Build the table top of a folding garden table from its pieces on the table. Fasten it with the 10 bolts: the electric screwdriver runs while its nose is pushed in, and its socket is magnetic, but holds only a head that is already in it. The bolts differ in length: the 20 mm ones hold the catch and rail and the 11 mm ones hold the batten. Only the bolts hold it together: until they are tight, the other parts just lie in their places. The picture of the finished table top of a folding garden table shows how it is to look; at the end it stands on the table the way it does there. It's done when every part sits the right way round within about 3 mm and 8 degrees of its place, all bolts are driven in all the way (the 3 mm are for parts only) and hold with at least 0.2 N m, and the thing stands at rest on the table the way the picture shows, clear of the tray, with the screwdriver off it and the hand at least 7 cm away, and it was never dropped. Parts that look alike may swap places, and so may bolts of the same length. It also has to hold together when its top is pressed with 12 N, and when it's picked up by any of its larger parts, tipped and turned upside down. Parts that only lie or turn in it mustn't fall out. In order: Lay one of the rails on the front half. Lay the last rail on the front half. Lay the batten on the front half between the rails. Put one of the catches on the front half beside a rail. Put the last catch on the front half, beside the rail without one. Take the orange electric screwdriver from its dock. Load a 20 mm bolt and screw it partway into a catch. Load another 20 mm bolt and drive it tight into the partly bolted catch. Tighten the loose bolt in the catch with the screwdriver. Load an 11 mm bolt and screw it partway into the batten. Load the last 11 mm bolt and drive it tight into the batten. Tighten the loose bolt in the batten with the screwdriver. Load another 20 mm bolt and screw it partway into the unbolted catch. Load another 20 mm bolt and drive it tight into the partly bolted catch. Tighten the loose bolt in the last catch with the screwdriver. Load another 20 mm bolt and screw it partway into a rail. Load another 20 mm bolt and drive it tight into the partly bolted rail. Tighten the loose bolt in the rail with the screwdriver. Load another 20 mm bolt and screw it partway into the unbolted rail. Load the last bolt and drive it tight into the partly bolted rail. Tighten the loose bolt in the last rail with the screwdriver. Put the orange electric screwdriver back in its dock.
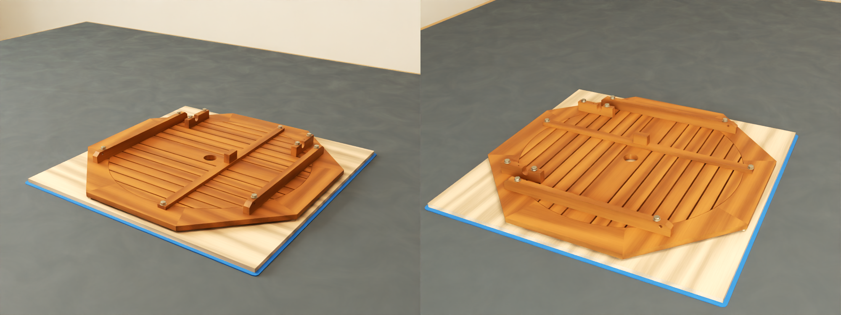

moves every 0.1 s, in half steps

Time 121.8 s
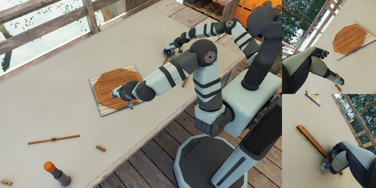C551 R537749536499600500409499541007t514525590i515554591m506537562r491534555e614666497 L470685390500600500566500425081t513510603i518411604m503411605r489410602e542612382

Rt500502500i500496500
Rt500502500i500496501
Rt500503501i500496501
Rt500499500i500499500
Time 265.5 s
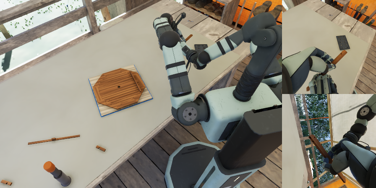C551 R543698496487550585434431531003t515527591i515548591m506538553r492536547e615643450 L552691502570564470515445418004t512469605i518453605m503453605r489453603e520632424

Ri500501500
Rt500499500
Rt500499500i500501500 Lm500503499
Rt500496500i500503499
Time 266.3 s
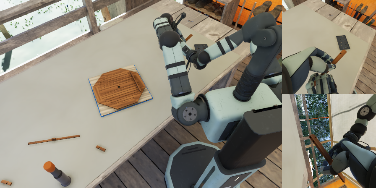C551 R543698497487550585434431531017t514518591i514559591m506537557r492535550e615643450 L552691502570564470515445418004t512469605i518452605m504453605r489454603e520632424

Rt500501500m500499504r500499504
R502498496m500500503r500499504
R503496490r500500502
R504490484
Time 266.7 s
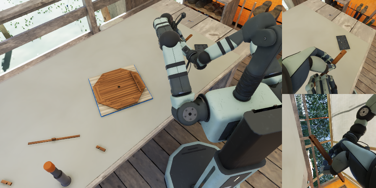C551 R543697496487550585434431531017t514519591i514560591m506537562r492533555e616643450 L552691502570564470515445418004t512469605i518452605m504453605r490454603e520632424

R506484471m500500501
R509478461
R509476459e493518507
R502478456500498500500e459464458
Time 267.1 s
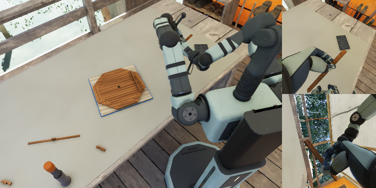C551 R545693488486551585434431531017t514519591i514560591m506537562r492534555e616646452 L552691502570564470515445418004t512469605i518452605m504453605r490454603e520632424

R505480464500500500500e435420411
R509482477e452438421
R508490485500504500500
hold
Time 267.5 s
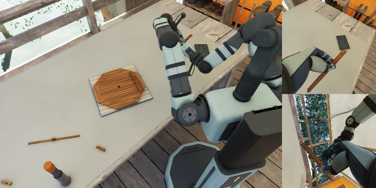C551 R545690484487551585434431531017t514519591i514560591m506537562r492534555e606634438 L552690501570564470515445418004t512469605i518452605m504453605r490454603e520632424

hold
hold
hold
R501498494
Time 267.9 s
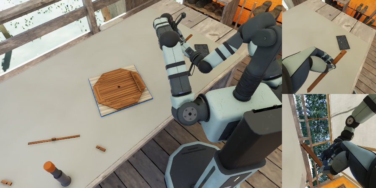C551 R545690484488551585434431531017t514519591i514560591m506537562r492534555e606634438 L552691502570564470515445418004t512469605i518452605m504453605r490454603e520632424

hold
hold
hold
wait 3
B498503498
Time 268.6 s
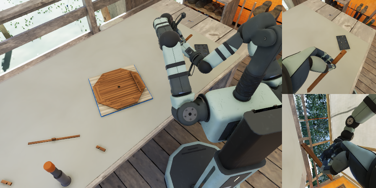C551 R545690484488551585434431531017t514519591i514560591m506537562r492534555e606634438 L552691502570564470515445418004t512469605i518452605m504453605r490454603e520632424

B493509495
B486518490
B480527486
B474535481
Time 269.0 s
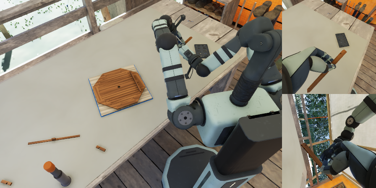C551 R544690479490551585436431533017t514519591i514560591m506537562r492534555e602634431 L551691497569564468513445418004t512469605i518452605m504453605r490454603e516632419

B469541478
Lt501492498 B465546475
B463550473
B461553471
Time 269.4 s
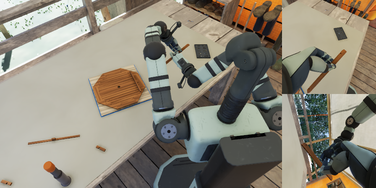C551 R534690462497551586438431538017t514519591i514560591m506537562r492534555e591634412 L543690479566564462506445417004t513469605i518452605m504453605r490454603e504632407

B460554470
B461554471
B462552472
B464549473
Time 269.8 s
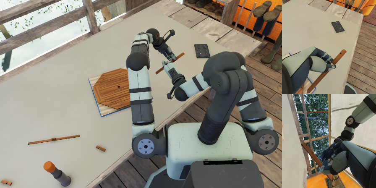C551 R523690445505551586442431544017t514519591i514560591m506537562r492534555e575634391 L533690461563564456498445416004t513469605i518452605m504453605r490454603e488632393

B467544476
R504498499 B472538479
L504500499500500500500 B477531483
B482523487
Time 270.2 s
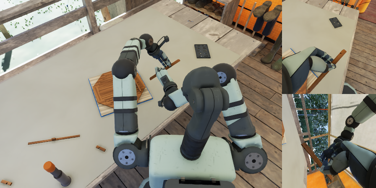C551 R515690436510551586444431547017t514519591i514560591m506537562r492534555e563634377 L526690451561564453494445417004t513469605i518452605m504453605r490454603e476632385

B488515492
hold
hold
hold
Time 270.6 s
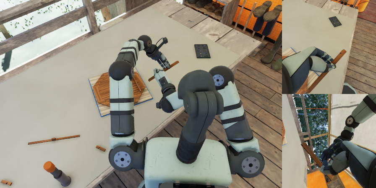C551 R513690433511551586445431548017t514519591i514560591m506537562r492534555e560634373 L525691449560564452492445417004t513469605i518452605m504453605r490454603e473632382

Lt500493498
hold
hold
hold
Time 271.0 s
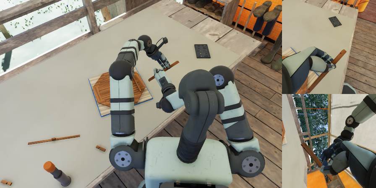C551 R513690433511551586445431548017t514519591i514560591m506537562r492534555e560634373 L525690448560564452492445417004t513469605i518452605m504453605r490454603e473632382

hold
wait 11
Li500503499
hold
hold
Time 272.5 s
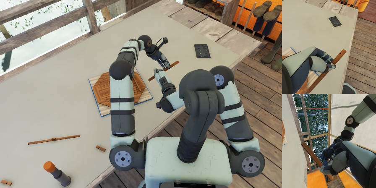C551 R513690433511551585445431548017t514519591i514560591m506537562r492534555e560634373 L525691449560564452492445417004t513469605i518452605m504453605r490454603e473632382

hold
Lt499492497
hold
hold
hold
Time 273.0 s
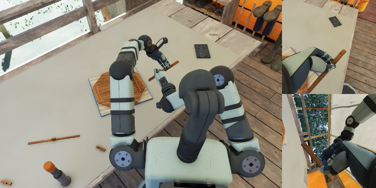C551 R513690433511551585445431548017t514519591i514560591m506537562r492534555e560634373 L525691449560564452492445417004t513469605i518452605m504453605r490454603e473632382

Lt500493498i499504499
hold
hold
hold
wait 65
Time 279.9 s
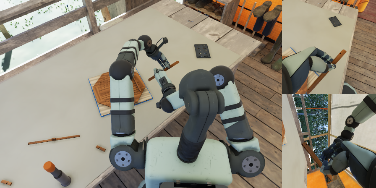C551 R513690433511551585445431548017t514519591i514560591m506537562r492534555e560634373 L525691449560564452492445417004t513469605i517452605m504453605r490454603e473632382

R504500497 L498500498502502500500
R513500496498502502500e505492495 L492502497502504500500
R525502495494502503500e512482487 L480506495506508501500
R539504493487504504500e522472485 L467510494510514501500
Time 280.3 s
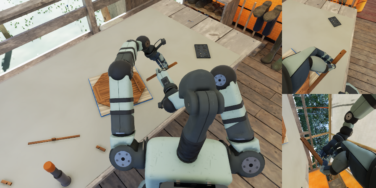C551 R516691433511553584446432550017t514519591i514560591m506537562r492534555e561632372 L522692449558565452490447416004t513469605i517452605m504453605r490454603e472632382

R555508493483506506500e539466481 L453516492512520502500
R573512495479508507500 L439526492516524502500
R583514495475510509500 L429530491518528502500
R592516492473512509500 L427530491520532505500
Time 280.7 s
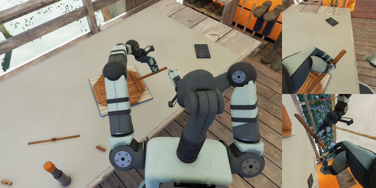C551 R533694432513568573454439565017t514519591i514560591m506537562r492534555e574626369 L507698447547573450473458413004t513469605i517452605m504453605r490454603e467633382

R592518490471512508500 L427532491520532505500
R594518490470510510500 L426530495520532503500
R594516490470510510500 L426530495520532503500
R594514490470510510500 L424530494520532503500
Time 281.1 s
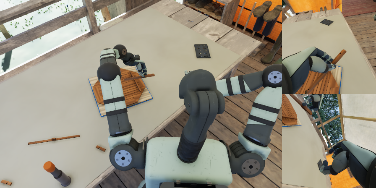C551 R551698430513581557463450578017t514519591i514560591m506537562r492534555e601626365 L492704446535580452456469416004t513469605i517452605m504453605r490454603e461636384

R594514492472510511500 L424530492520530503500
R594516494472512511500e610542462 L424530492520530503500
R594518494471512508500 L425532490520532503500
R596520494471512508500 L423532488522532503500
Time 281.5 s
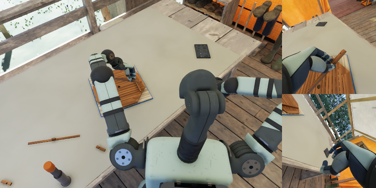C551 R571702428510592538473466590017t514519591i514560591m506537562r492534555e625634356 L475711446523588458437480425004t513469605i517452605m504453605r490454603e453641386

R596518494472512511500 L421532488520532503500
R594516492472510511500 L421532490520532505500
R590516493473510509500 L419534490520532505500
R585516495473510509500 L421532490520530503500
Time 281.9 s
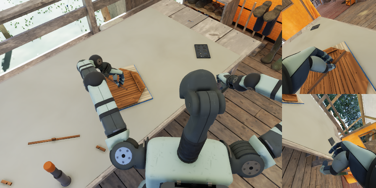C551 R591707426505598517482484597017t514519591i514560591m506537562r492534555e638643346 L458719444512594468421489439004t513469605i517452605m504453605r490454603e444650387

R573514495477510507500e524528485 L423532490520530503500
R561512496481508506500 L425532490520532503500
R545510496485506504500 L427532491520532503500
R531506498492504503500 L428532493520528503500
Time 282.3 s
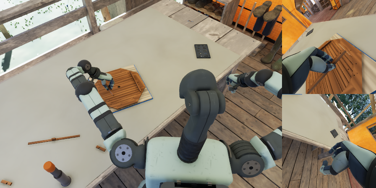C551 R604710425500600502489498599017t514519591i514560591m506537562r492534555e642647343 L441726443504598481409496458004t513469605i517452605m504453605r490454603e433663385

R516502498496502501500 L437532492516524502500
L453534490512518502500t499493498r500502499
R502498496 L473534492508510501500m500502499
L490532497504506501500
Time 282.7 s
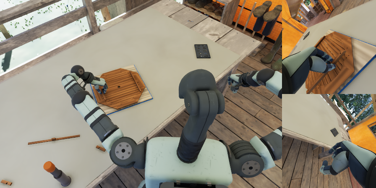C551 R606710425500600500489500599017t514519591i514560591m506537562r492534555e643648342 L429735442501600490404498471004t512469605i517452605m503453605r489455602e426674382

R502500498 L500528498
L502522498r500501500
L502514498
L502506496
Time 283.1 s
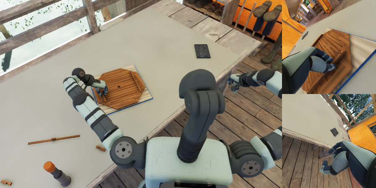C551 R606710425500600500489500599017t514519591i514560591m506537562r492534555e643648342 L429739443501600490404498472004t512469605i517452605m503453605r489455603e427677383

hold
hold
Lr500502499
hold
hold
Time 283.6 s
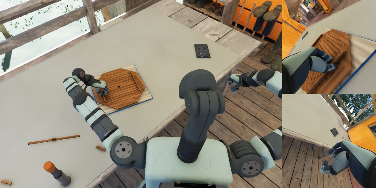C551 R606710425500600500489500599017t514519591i514560591m506537562r492534555e643648342 L429739442501600490404498472004t512469605i517452605m503453605r489455602e427677383

hold
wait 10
Li500505499
hold
hold
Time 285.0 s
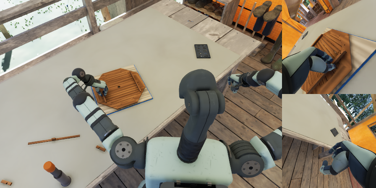C551 R606710425500600500489500599017t514519591i514560591m506537562r492534555e643648342 L429739442501600490404498472004t512469605i518452606m503453605r489455602e427677383

Li500504498
hold
hold
Lr501501500
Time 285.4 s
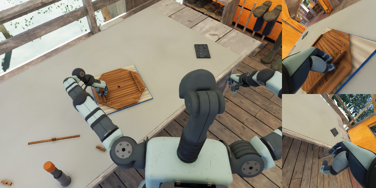C551 R606710425500600500489500599017t514519591i514560591m506537562r492534555e643648342 L429739442501600490404498472004t512469605i518452605m503453605r489455602e427677383

hold
hold
hold
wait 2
Lm500501500
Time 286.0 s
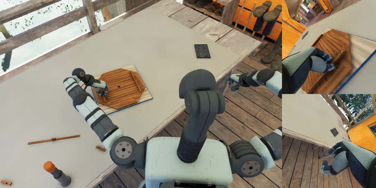C551 R606710425500600500489500599017t514519591i514560591m506537562r492534555e643648342 L429739442501600490404498472004t512469605i518452605m503453605r490455603e427677383

hold
hold
Lm500502499
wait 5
Lr500502499
hold
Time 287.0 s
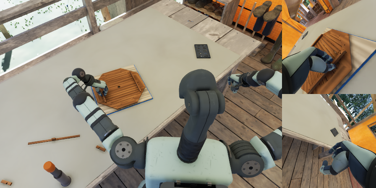C551 R606710425500600500489500599017t514519591i514560591m506537562r492534555e643648342 L429739442501600490404498472004t512469605i518452605m503453605r490455603e427677383

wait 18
Lm500501500
hold
hold
hold
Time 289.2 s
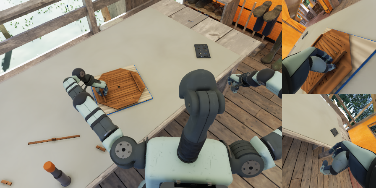C551 R606710425500600500489500599017t514519591i514560591m506537562r492534555e643648342 L429739442501600490404498472004t512469605i518452605m503453605r490455603e427677383

L502500496
L503504494500500502500t500493498
L503506494
L502504496
